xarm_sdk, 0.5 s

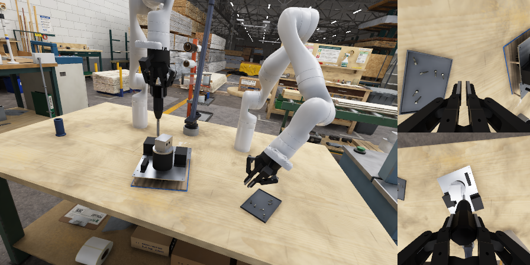R 457 -3 346, 0 2 -100, -7 -100 -2, 34. L 494 384 92, 0 -43 -90, -17 -89 42, 8. Camera 1110 327 501, -89 -22 -39, -28 95 10
right.set_servo_cartesian([457.2, -2.9, 346.2, -178.8, 0.3, -4.0])
right.set_gripper_position(340)
left.set_servo_cartesian([494.2, 383.7, 92.3, 155.1, -4.2, -8.9])
left.set_gripper_position(80)

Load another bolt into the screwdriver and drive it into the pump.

right.set_servo_cartesian([457.8, -2.7, 327.2, -179.3, 0.2, -4.7])
right.set_gripper_position(240)
left.set_servo_cartesian([499.7, 394.5, 88.1, 161.0, 3.8, 10.7])
left.set_gripper_position(90)
